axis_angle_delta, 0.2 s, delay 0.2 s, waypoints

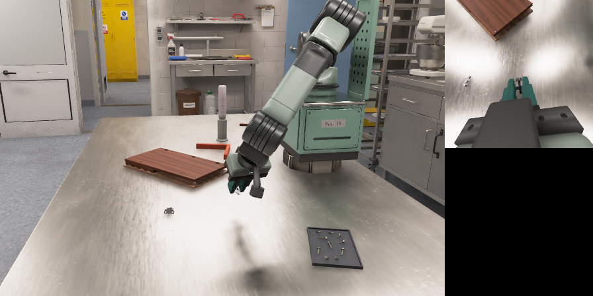R 327 312 65, 13 -63 -77, -98 -19 -1, 17. Camera 513 1210 443, -16 -94 -29, -99 16 0

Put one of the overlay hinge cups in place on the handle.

position: 0.9 -7.0 0.9; rotation: 0.79 0.10 -0.60 17.7; gripper: 1.0
